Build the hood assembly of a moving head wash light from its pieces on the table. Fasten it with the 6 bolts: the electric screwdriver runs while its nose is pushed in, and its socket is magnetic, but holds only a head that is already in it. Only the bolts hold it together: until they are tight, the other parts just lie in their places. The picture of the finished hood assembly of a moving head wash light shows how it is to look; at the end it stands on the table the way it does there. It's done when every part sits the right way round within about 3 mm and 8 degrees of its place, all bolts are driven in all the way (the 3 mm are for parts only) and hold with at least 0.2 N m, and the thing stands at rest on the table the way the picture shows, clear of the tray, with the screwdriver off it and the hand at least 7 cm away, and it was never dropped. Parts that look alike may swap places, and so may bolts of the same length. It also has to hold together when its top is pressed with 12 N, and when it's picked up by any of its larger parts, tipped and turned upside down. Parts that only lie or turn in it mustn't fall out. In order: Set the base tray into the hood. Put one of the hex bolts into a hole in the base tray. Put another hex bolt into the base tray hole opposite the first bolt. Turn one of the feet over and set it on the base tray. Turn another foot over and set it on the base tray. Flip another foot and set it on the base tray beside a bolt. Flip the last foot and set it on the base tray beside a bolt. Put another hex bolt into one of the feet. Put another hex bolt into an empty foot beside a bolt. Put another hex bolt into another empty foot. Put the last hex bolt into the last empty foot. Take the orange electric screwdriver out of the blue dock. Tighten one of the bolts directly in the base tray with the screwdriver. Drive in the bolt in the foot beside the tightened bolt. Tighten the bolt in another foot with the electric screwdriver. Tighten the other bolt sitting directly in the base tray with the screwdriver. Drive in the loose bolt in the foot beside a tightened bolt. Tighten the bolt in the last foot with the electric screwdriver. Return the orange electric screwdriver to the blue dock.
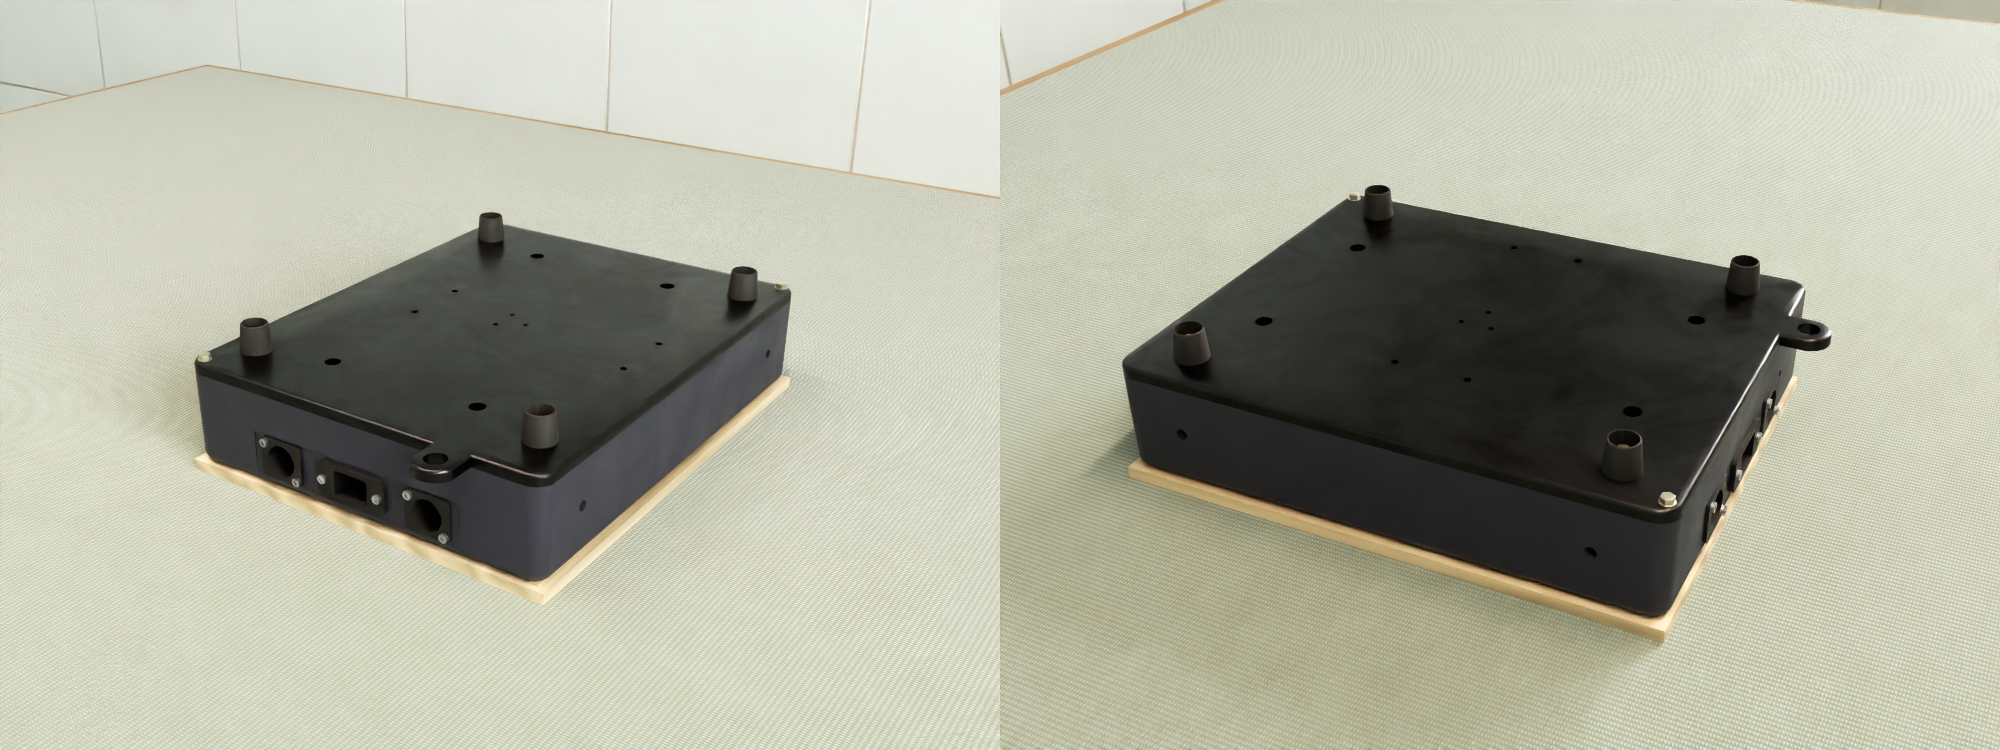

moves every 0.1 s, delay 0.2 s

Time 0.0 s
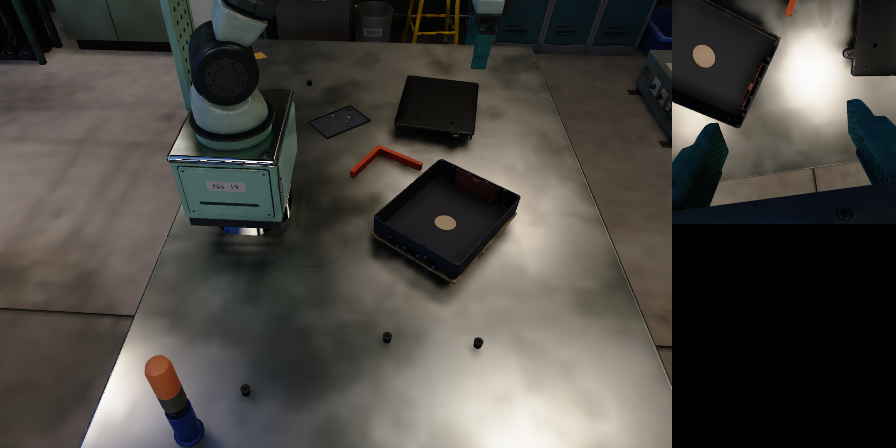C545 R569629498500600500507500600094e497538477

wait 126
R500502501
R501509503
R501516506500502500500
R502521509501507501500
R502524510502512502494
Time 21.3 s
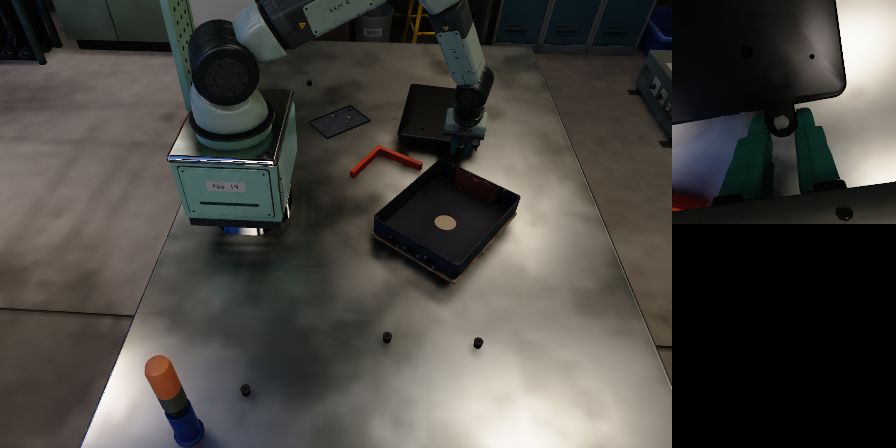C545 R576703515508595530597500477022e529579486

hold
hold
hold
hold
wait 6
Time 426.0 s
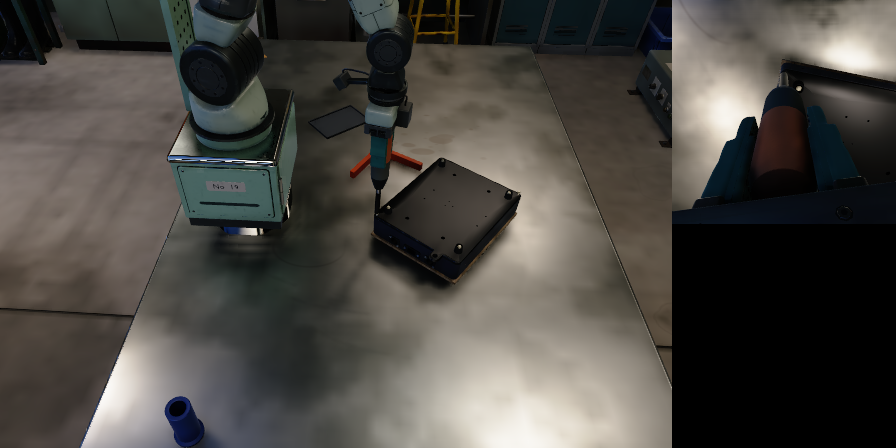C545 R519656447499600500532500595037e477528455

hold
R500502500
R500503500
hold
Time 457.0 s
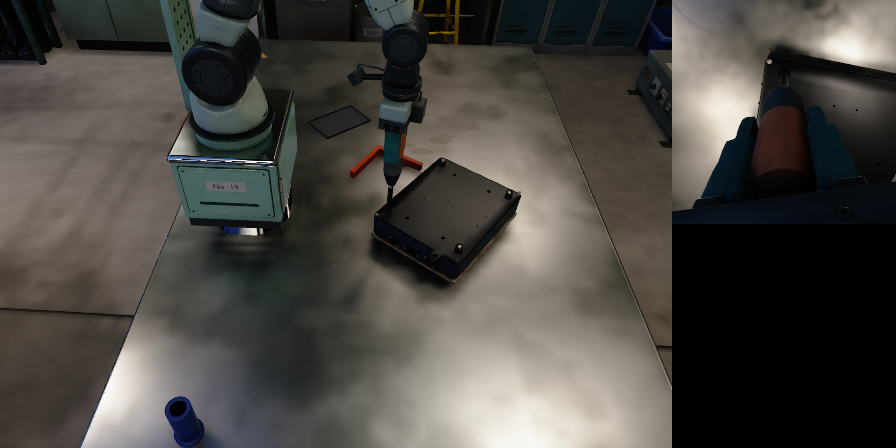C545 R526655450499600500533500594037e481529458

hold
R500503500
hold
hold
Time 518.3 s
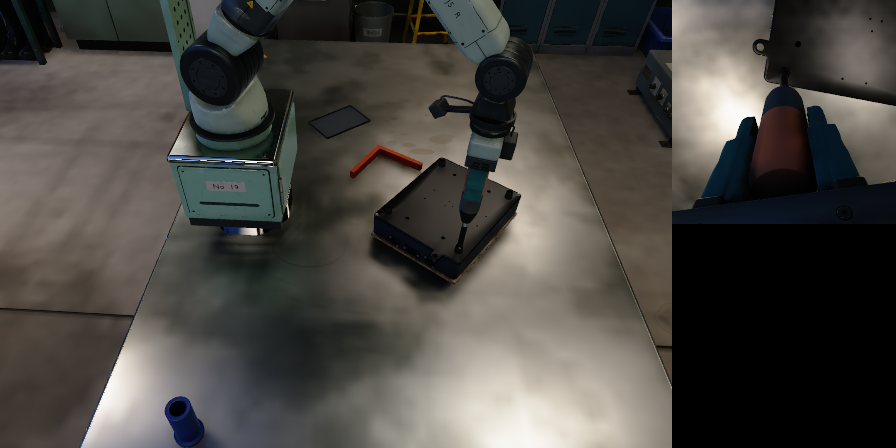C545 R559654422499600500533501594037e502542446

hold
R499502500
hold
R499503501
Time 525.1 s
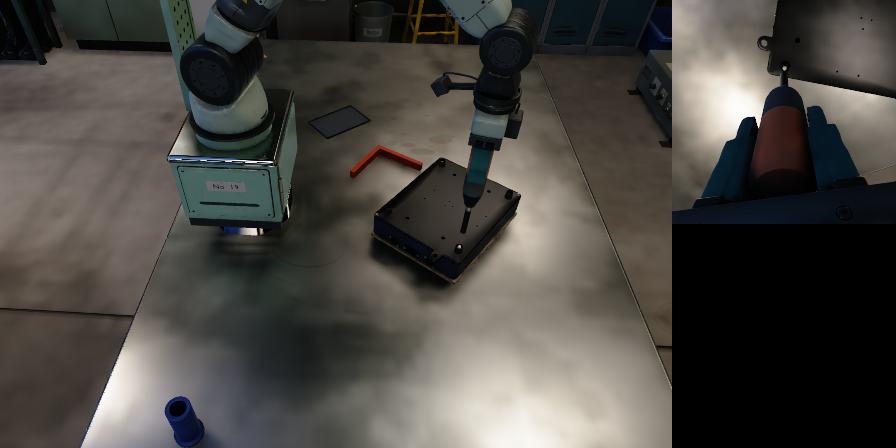C545 R558645422500600499533501594037e498539448

R500510500
R500509500
R501507500
R500506500
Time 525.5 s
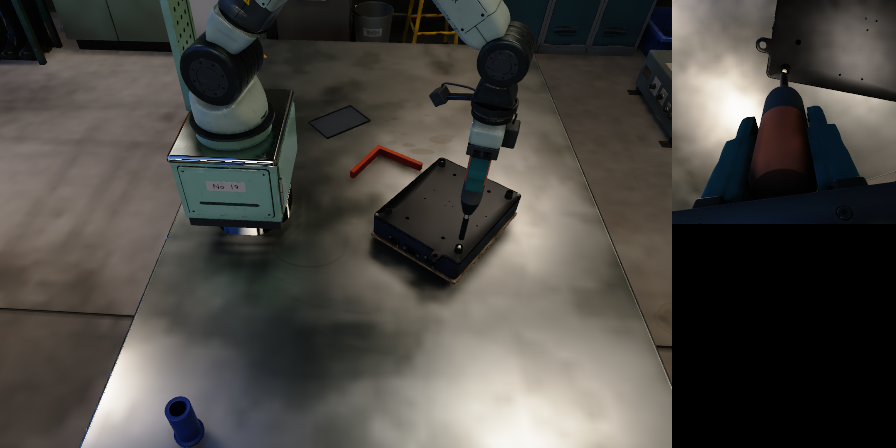C545 R558650422499600499533501594037e500541447

R500505500
R500503500
hold
hold
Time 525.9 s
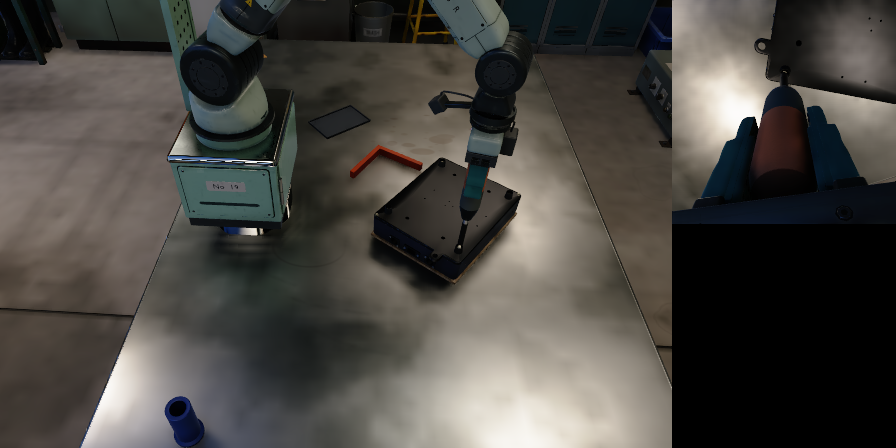C545 R559653422499600499533501594037e501542447

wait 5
R500500500
R500502500
R499503500
hold
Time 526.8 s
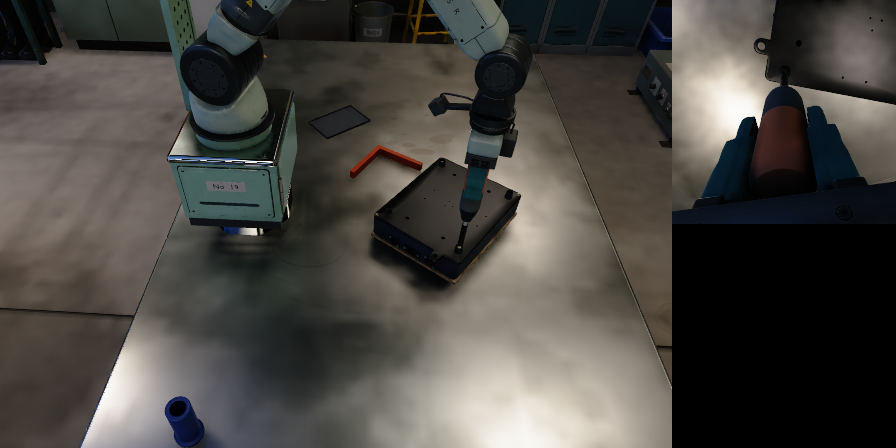C545 R559653422500600499533501594037e501542447

R500500500
R500500501
R500500501
R500501501
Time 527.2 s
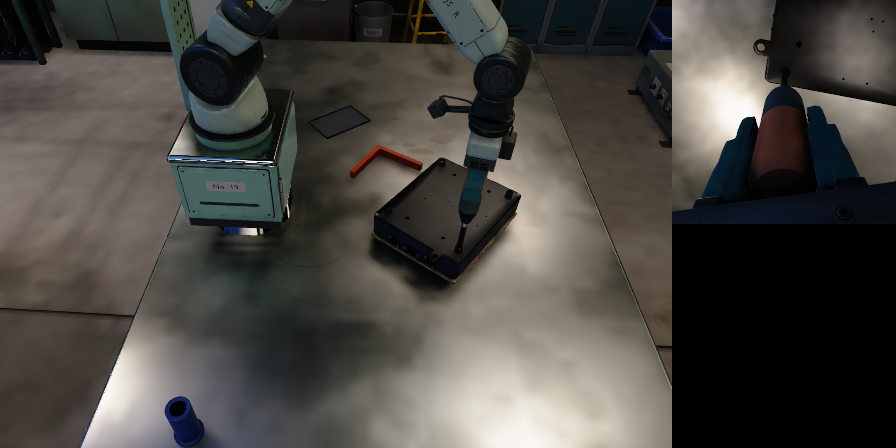C545 R558654422500600499533501594037e502542447

R500501501
R500501501
R500502501
R500503500
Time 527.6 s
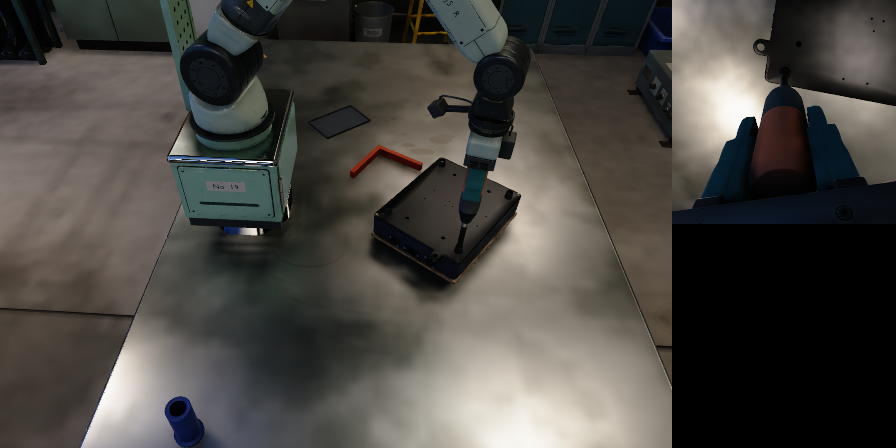C545 R558654422500600498533502594037e502542447

hold
hold
hold
hold
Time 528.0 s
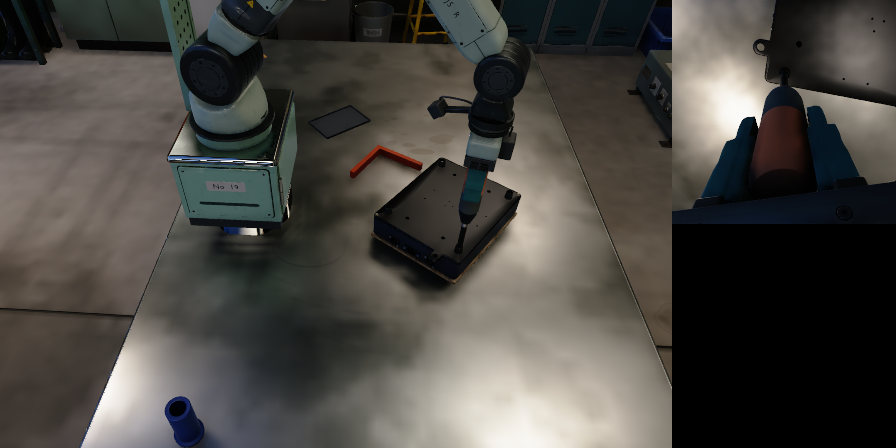C545 R559654422500600498533502594037e502542447

R500501501
R500500501
hold
R500500500
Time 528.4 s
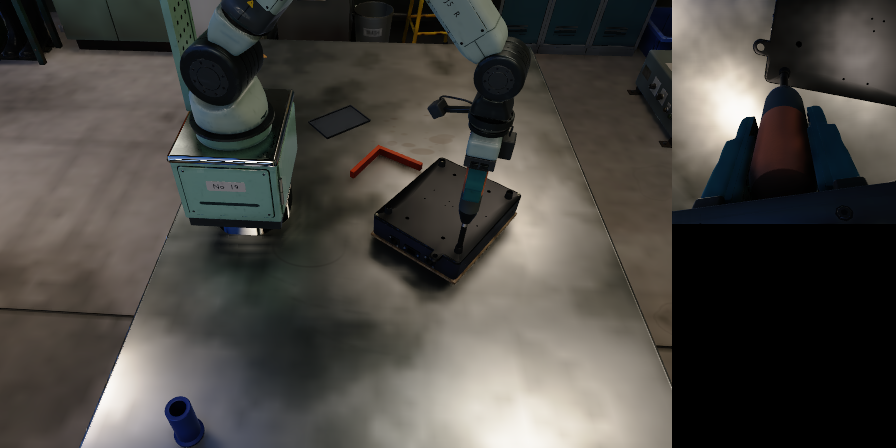C545 R559654422499600498533502594037e502542447

hold
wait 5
R500500499
R500500498502500500500
hold
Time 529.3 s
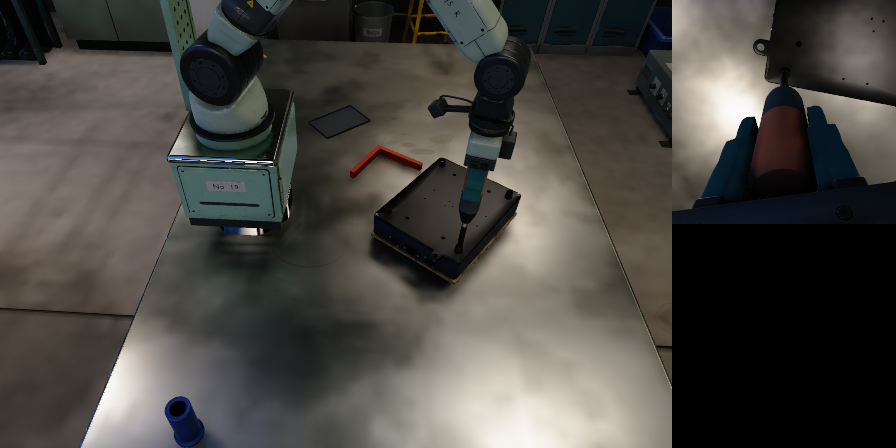C545 R559654422499600498533502594037e502542447

R500499501
hold
R500500501
R500500500
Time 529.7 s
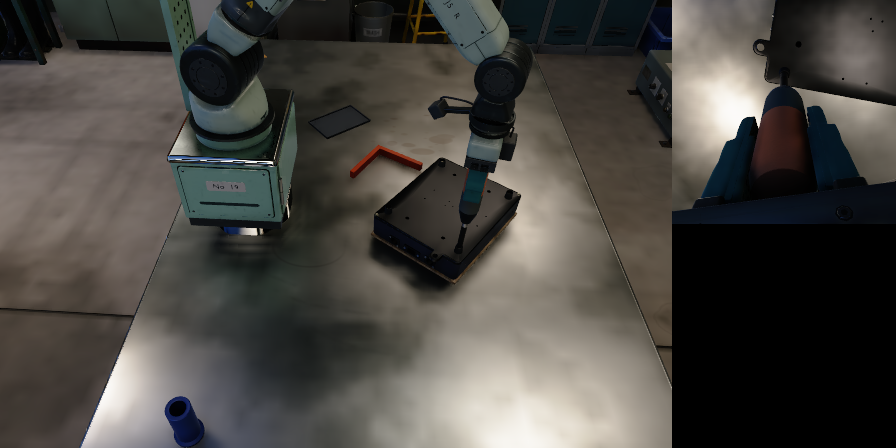C545 R559654421499600500533500594037e502542446

R500500500
hold
R500499500
hold
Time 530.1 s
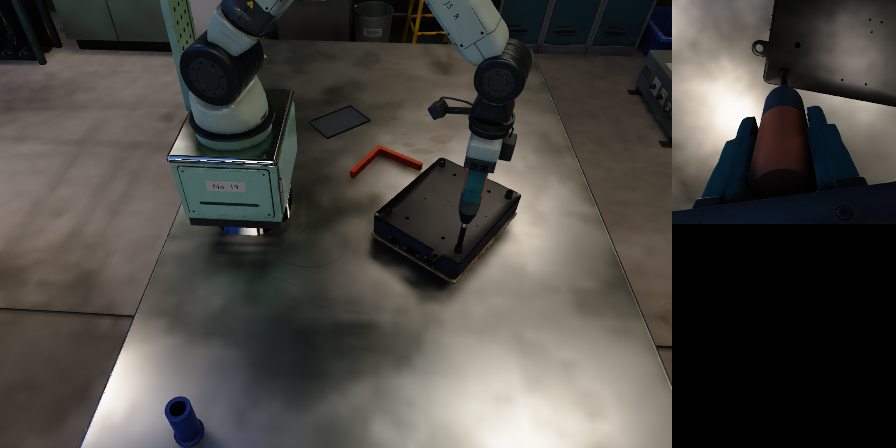C545 R558655422500600500533500594037e502542446

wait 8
R500501500
R500502500
R500503500
R500503500
R500503500
R500503500
hold
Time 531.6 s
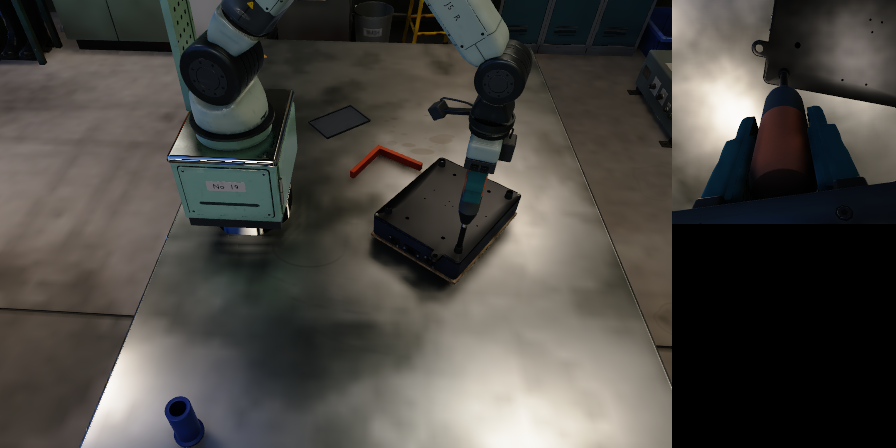C545 R559655422499600500533500594037e502543446

R500503500
hold
hold
hold
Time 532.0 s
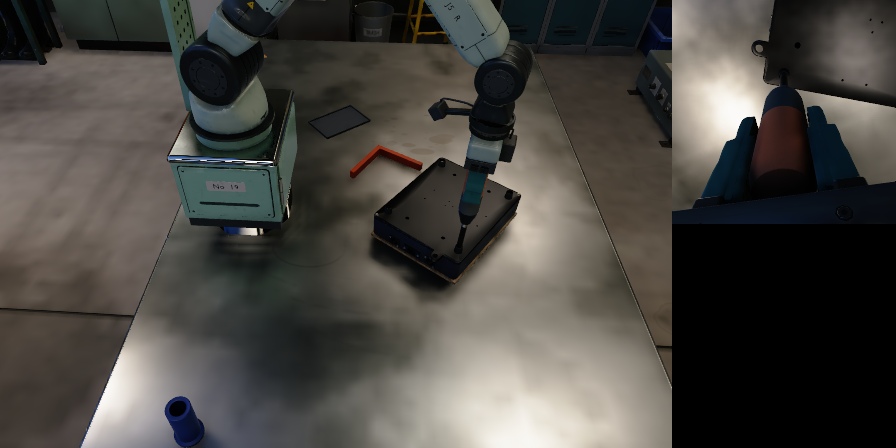C545 R559655422499600500533500594037e502543446

R500503500
hold
hold
R499503500
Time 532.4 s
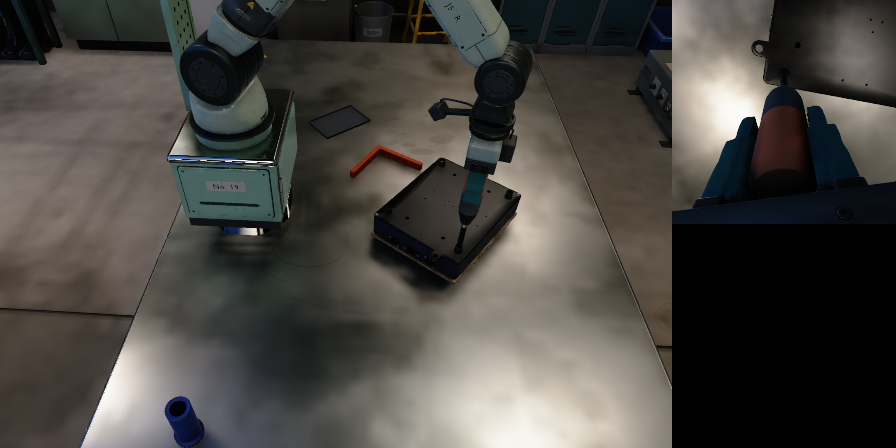C545 R559655422499600500533500594037e503543446

hold
R500503500
R500503500
hold
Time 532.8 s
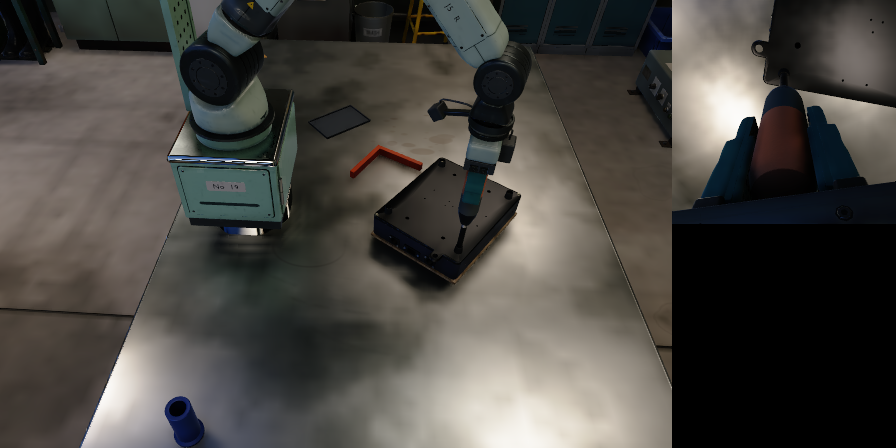C545 R558655422500600500533500594037e502543446

hold
hold
R500503500
hold
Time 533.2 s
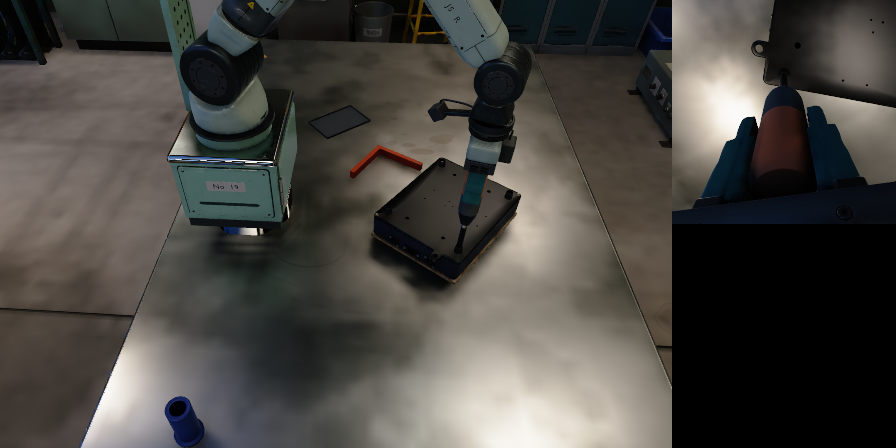C545 R559656422499600500533500594037e503543446

hold
hold
R500503500
hold
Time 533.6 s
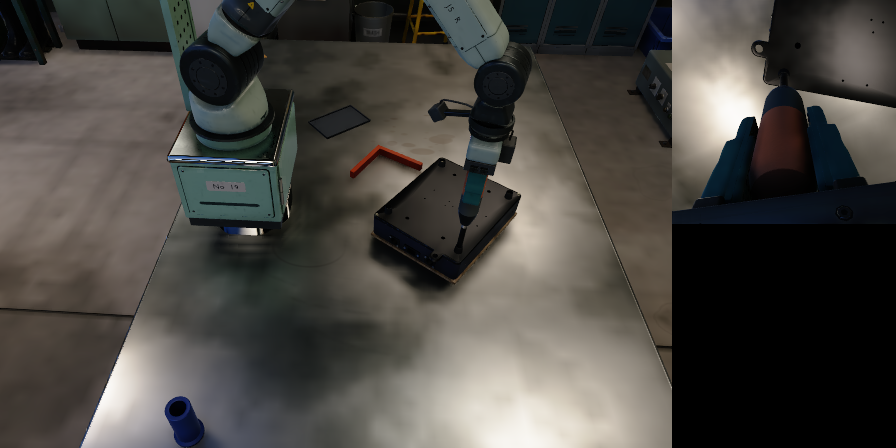C545 R559656422499600500533500594037e503543446

hold
hold
R499503500
hold
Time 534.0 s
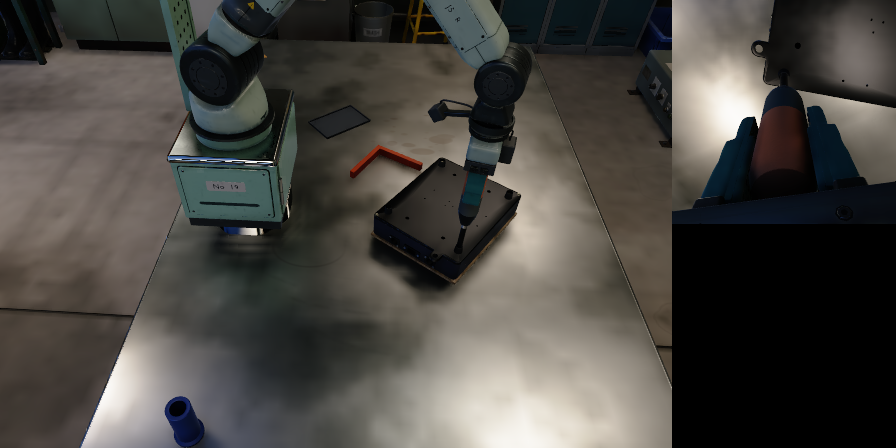C545 R559656422499600500533500594037e503543446

R500503500
hold
hold
hold
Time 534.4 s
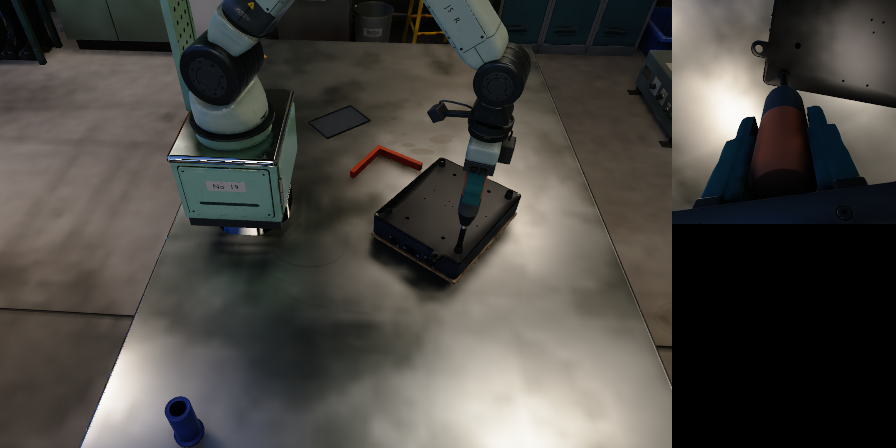C545 R559656422499600500533500594037e503543446

hold
R500503500
hold
hold
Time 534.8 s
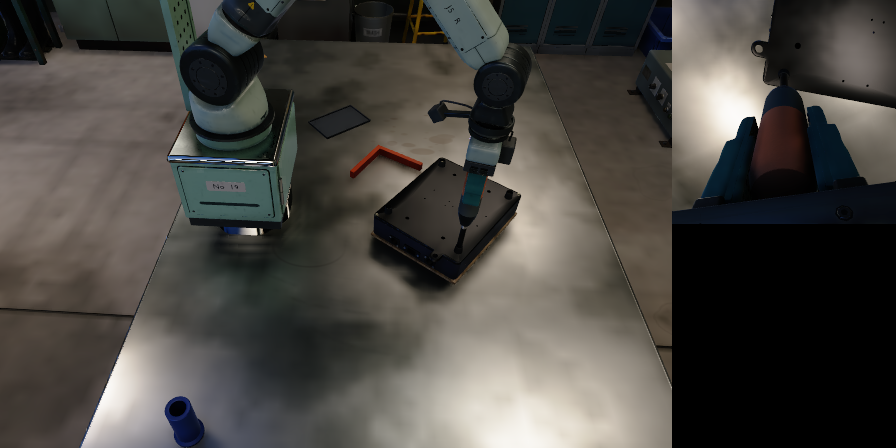C545 R559656422499600500533500594037e503543446

hold
R500503500
hold
hold
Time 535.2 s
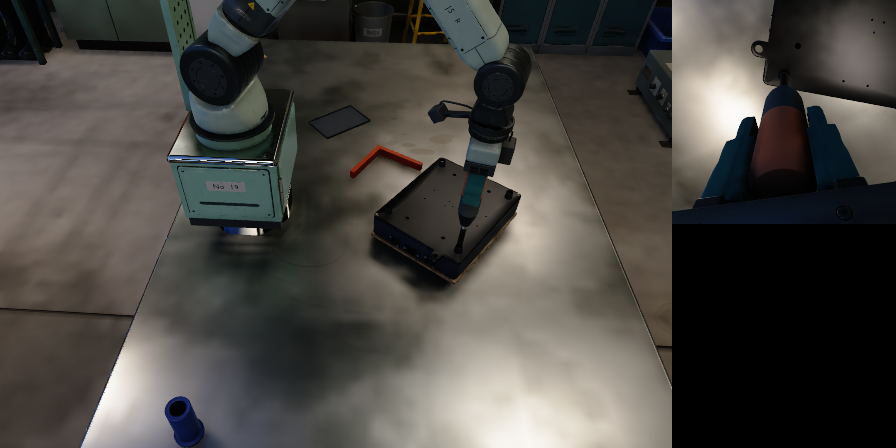C545 R559656422499600500533500594037e503543446

hold
R500502500
R500501500
R500500500
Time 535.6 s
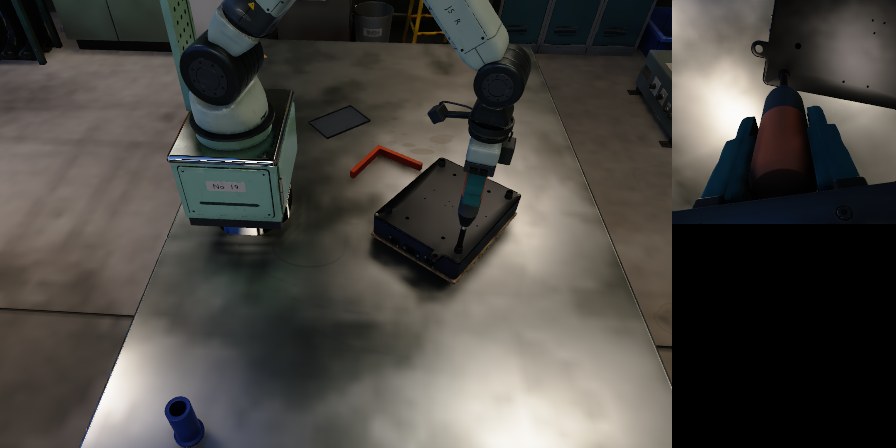C545 R559656422499600500532500595037e503543446

hold
hold
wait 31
R499499500
R499492500
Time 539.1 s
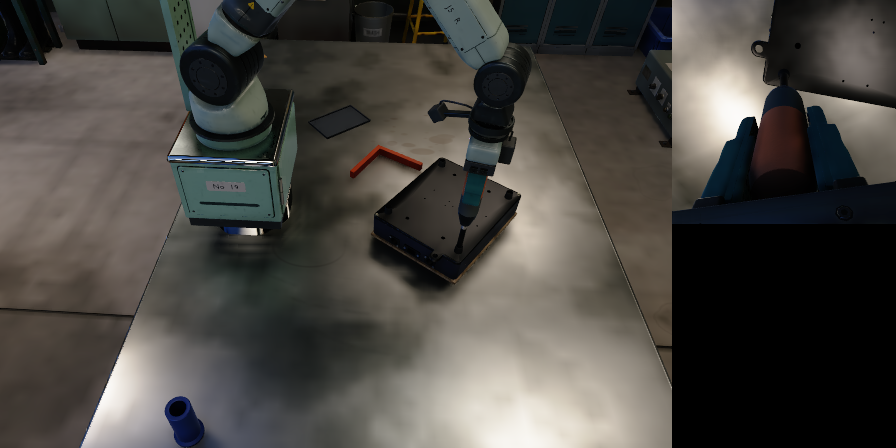C545 R559656422499600500533500594037e503543446

R495486497
R485480489500502501500
R474480481500505500500
R468483476500509500500
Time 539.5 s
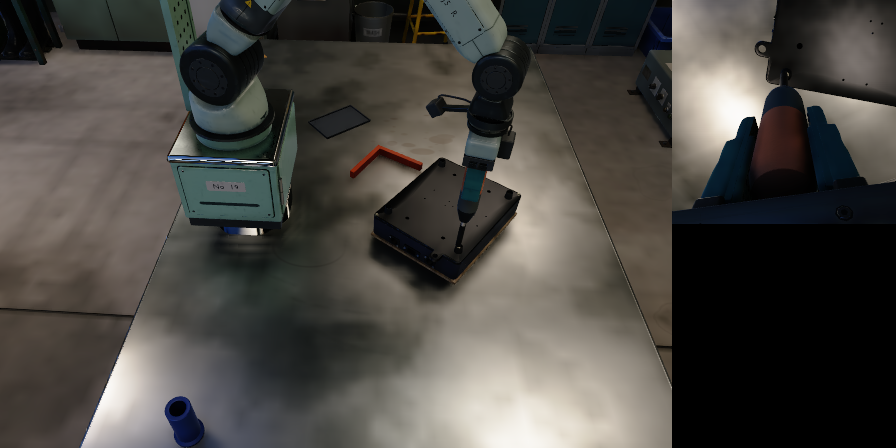C545 R555651420499600500534500594037e499540446

R463487472500512500500
R460489471500513500500
R459490471500514500500
R459489469500514500500
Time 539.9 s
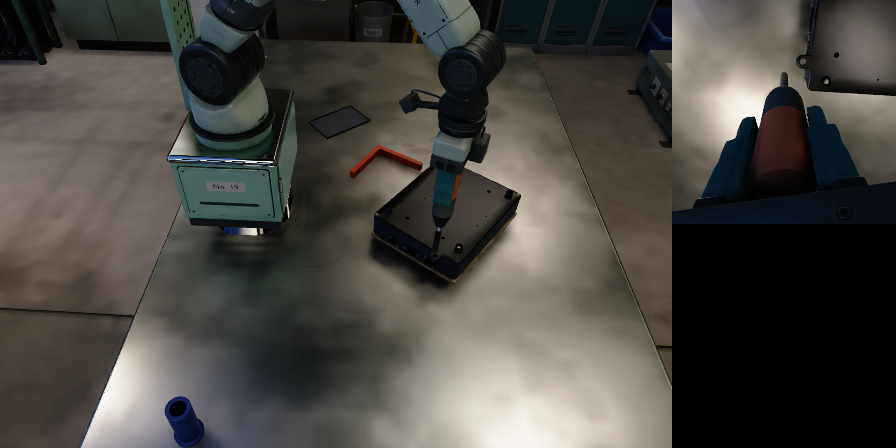C545 R542646410500600500547500588037e491536444

R461490469500513501500
R460491468500514501500
R461492468500514500500
R462492468499513500500
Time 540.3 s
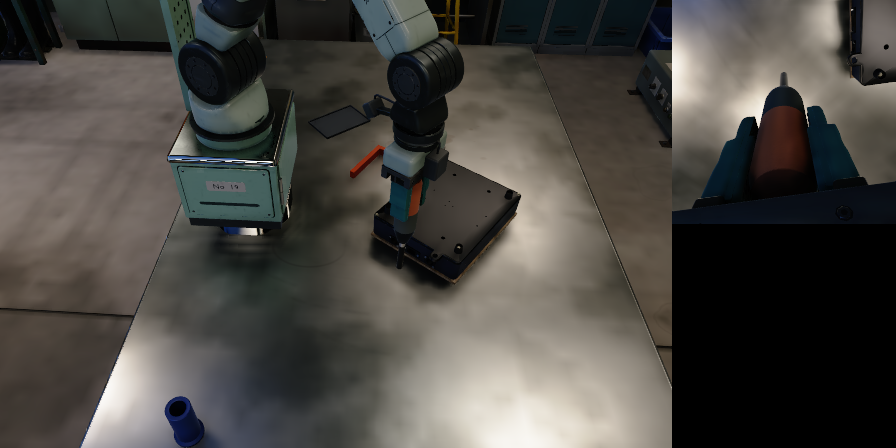C545 R522641394499600501567500574037e480531441

R461493469500513500500
R460494470500514500500
R459495470500514500500
R460496473500513501500
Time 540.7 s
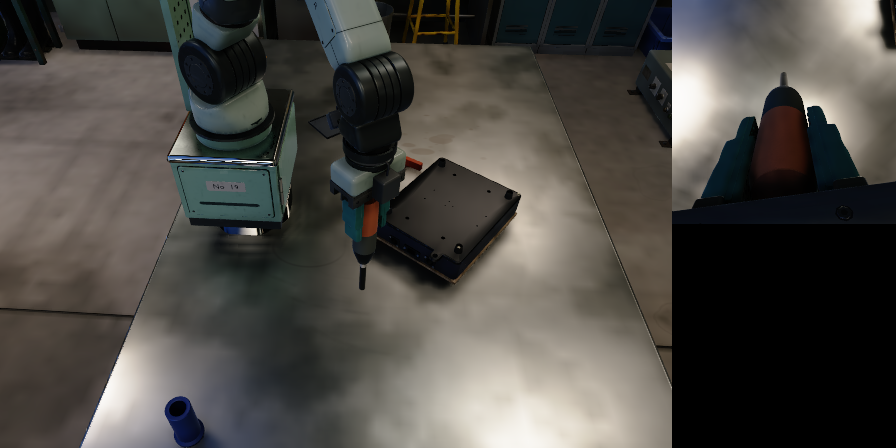C545 R504639380500600500581500559037e474530438

R460497473500513501500
R458497473499514500500
R456497473499514500500
R456498474500513500500
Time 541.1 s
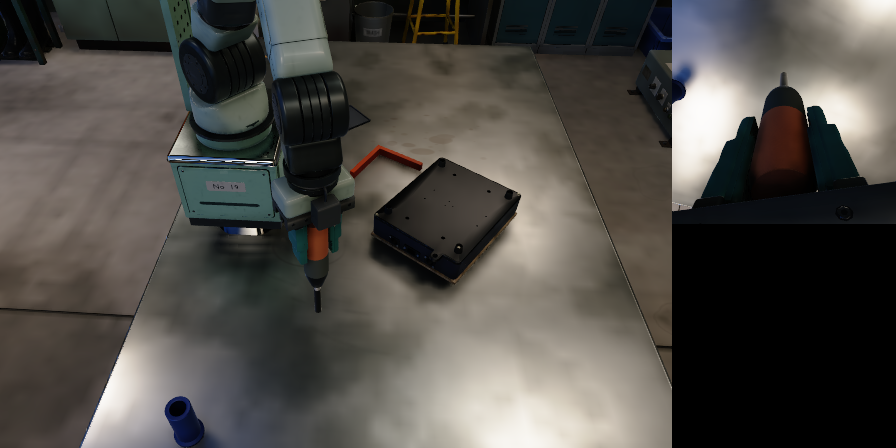C545 R486638368500600500591500541037e470531432

R456500474500514500500
R456500473500514500500
R458499472500513500500
R457501471500513501500
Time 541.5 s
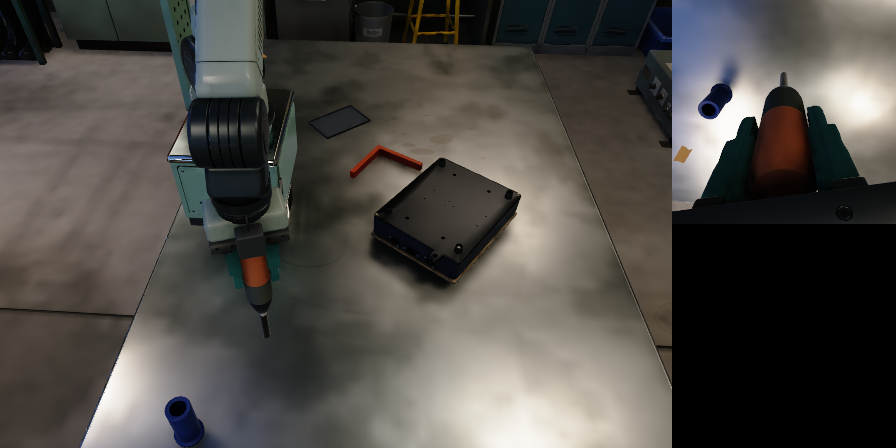C545 R469638358500600500597500523037e468533427

R459504471499513501500
R460506472499513500500
R464508473500512500500
R470511478500508500500
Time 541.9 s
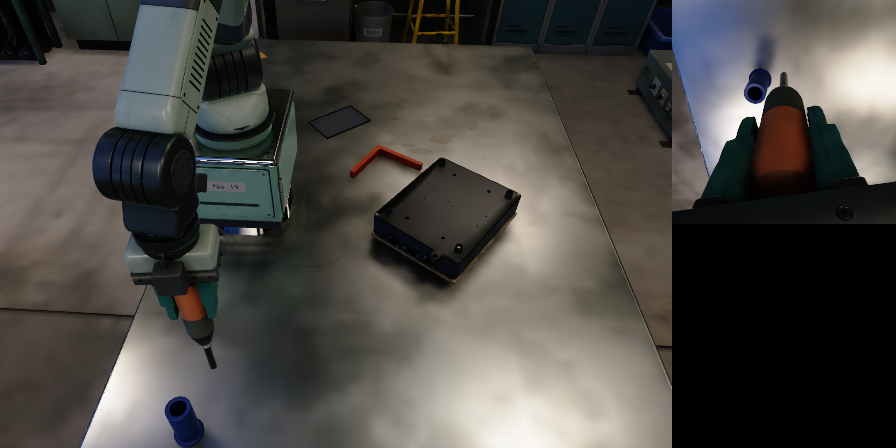C545 R451639346500600500600500503037e465538416

R478514485499504500500
R489515493
R497514498
R500508500
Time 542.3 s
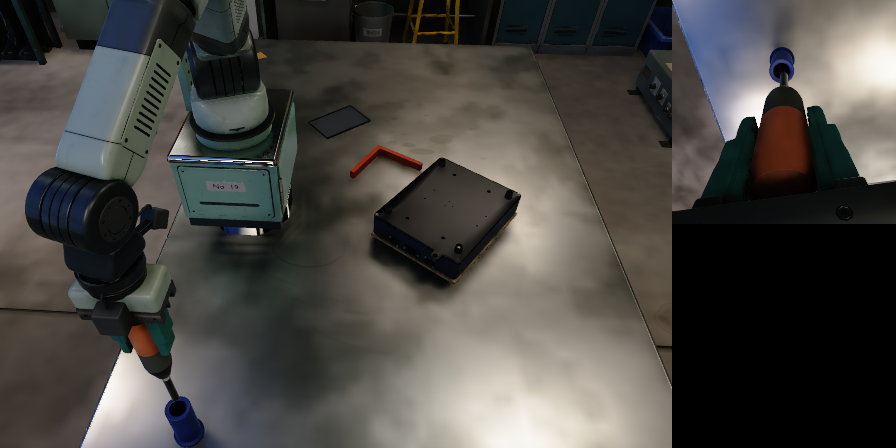C545 R439645337500600500600500493037e461545405

hold
hold
hold
hold
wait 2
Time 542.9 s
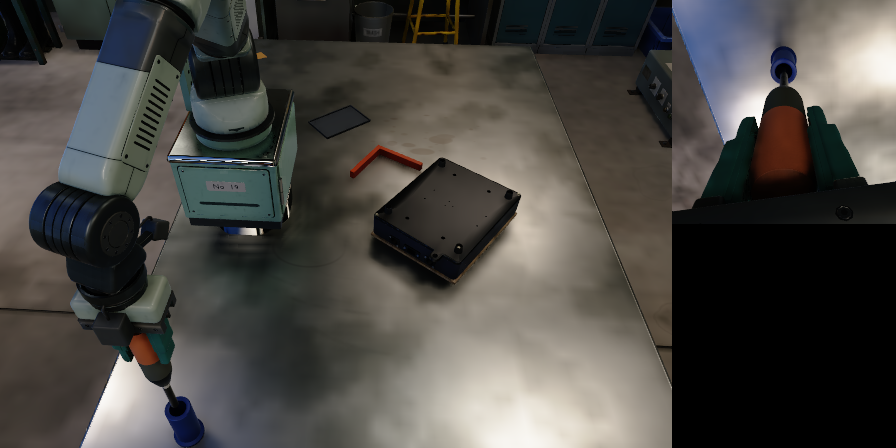C545 R438648337500600500600500493037e460546403

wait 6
R500500500
R500504500
R500509500
R500515500
R500520500
R500523500
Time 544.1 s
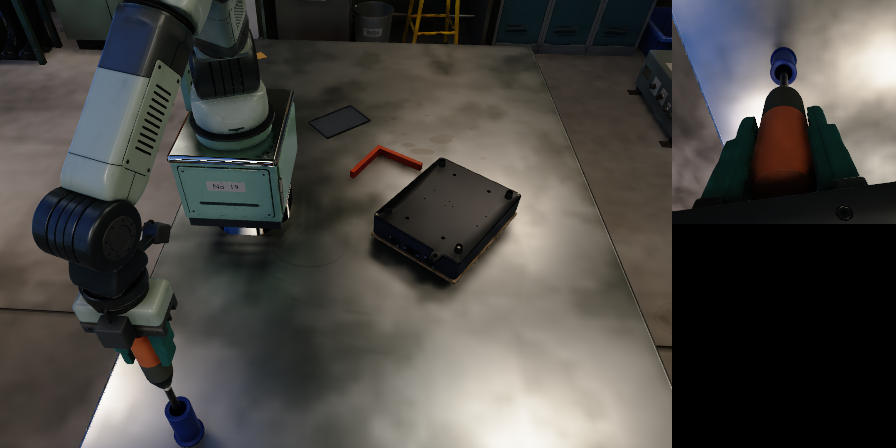C545 R438650337500600500600500493037e460547402

R500522500
R500522500
R500521500
R500518500
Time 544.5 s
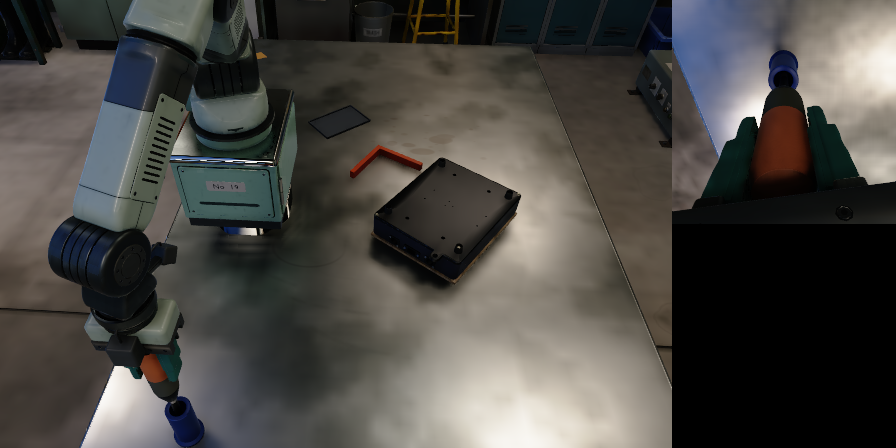C545 R438660337500600500600500493037e460552398

R500513500
R500510500
R500507500
R500504500
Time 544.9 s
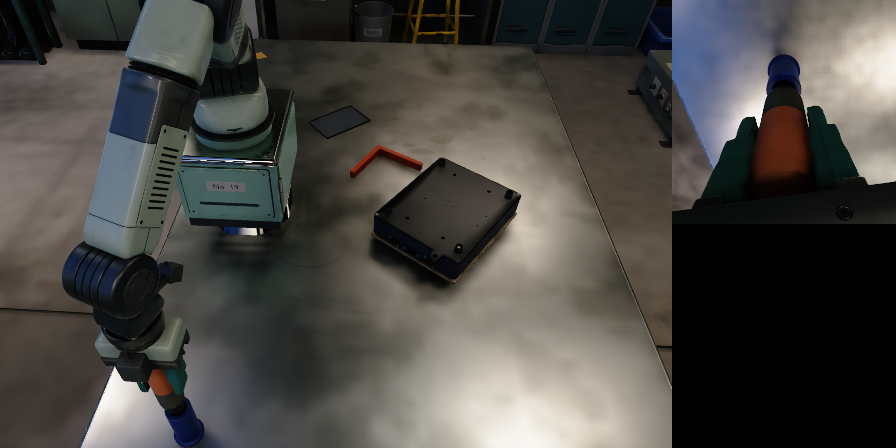C545 R438670337500600500600500493037e460556393

R500503500
hold
hold
hold
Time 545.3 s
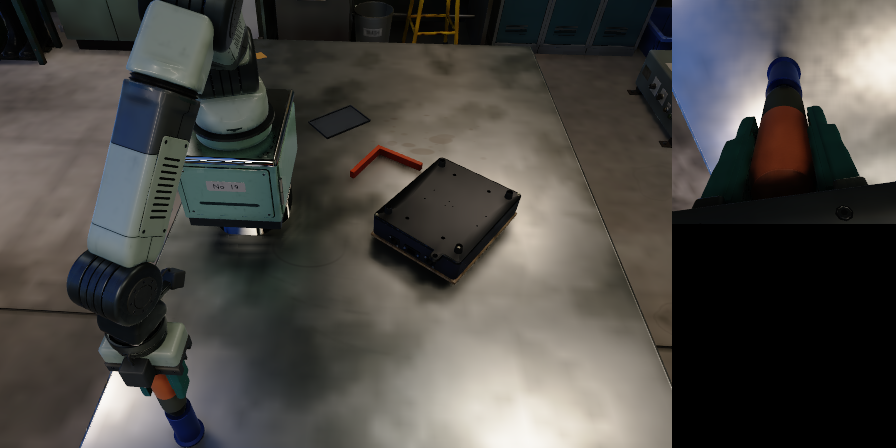C545 R438672337500600500600500493037e460557392

hold
Re496498501
R500500499500500500521
hold
hold
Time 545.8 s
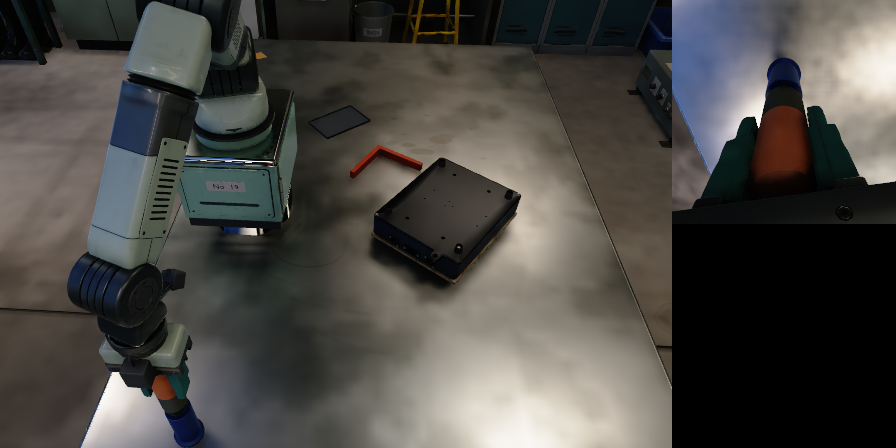C545 R438672337500600501600500493037e459557392

hold
R500500501
hold
hold
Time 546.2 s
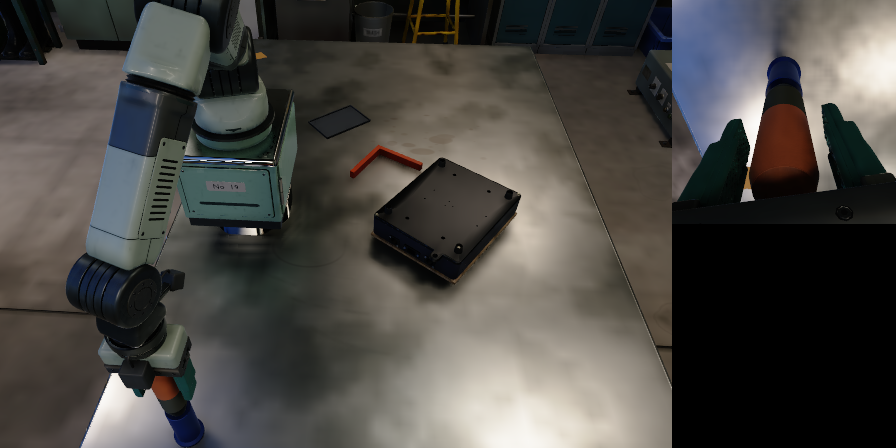C545 R438672337500600501600500493058e459557392

R501497500
R501493500
R500487500
R500481500
R500473500
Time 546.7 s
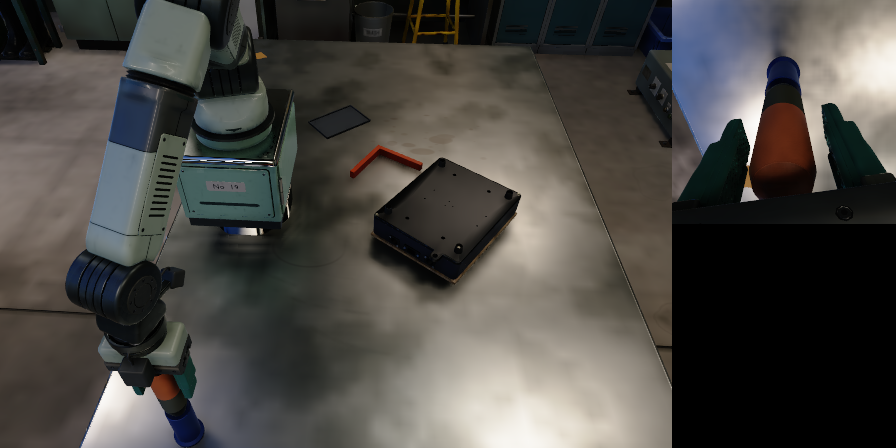C545 R439670337500600500600500493058e459556393

R500468500
R501466500
R501467501
R500471501
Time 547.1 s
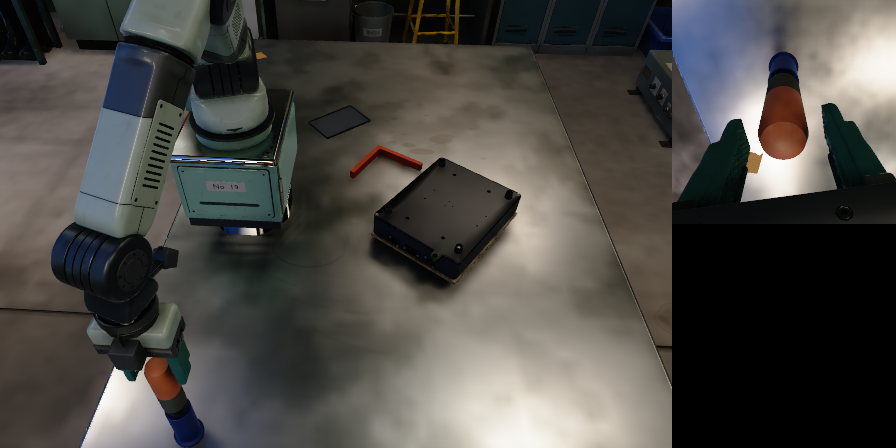C545 R439659337500600500600500493058e459551398

R499477501
R499484500
R500490500
R500496500
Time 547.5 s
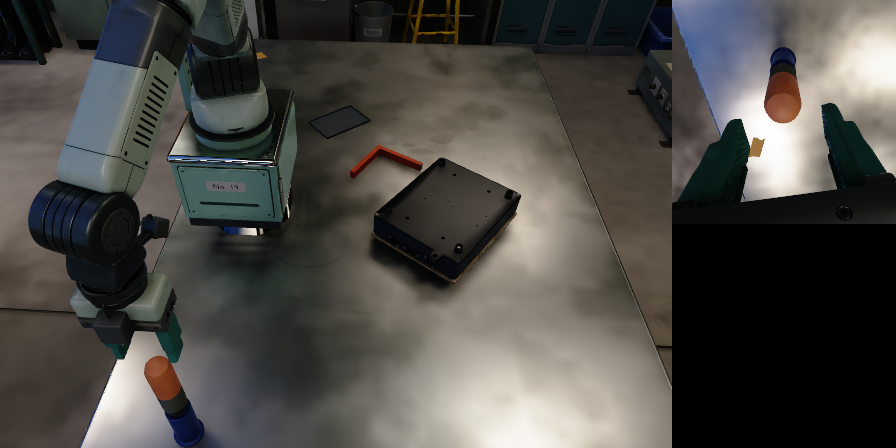C545 R438645337500600500600500493058e459545404

hold
hold
hold
hold
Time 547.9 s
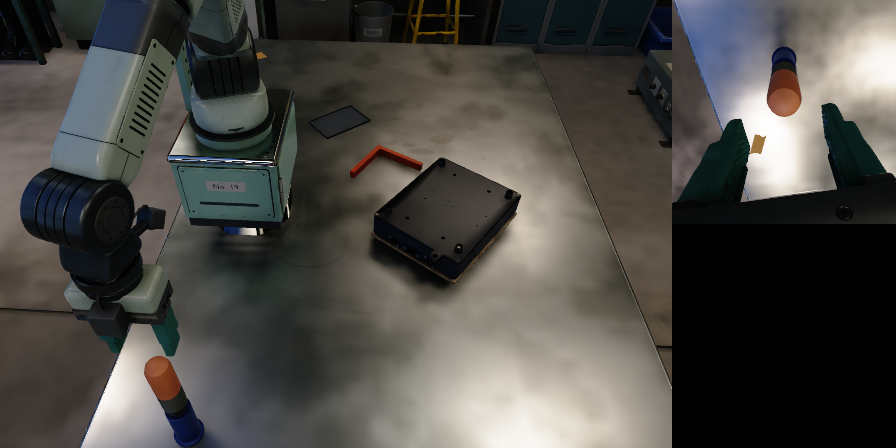C545 R438644337500600500600500493058e459545405

hold
hold
hold
hold
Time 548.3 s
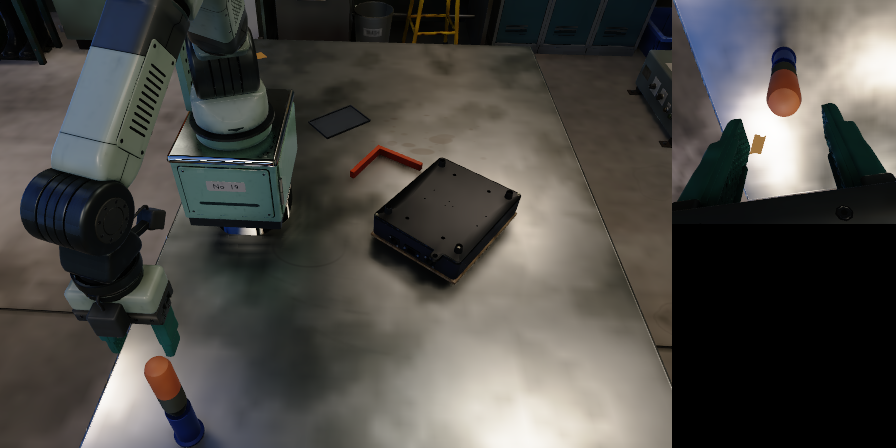C545 R438644337500600500600500493058e459545405

hold
hold
hold
hold
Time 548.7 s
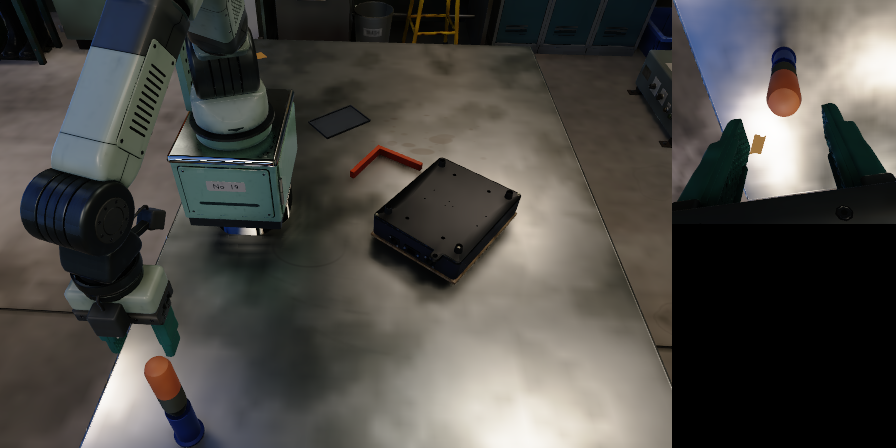C545 R438644337500600500600500493058e459545405

done
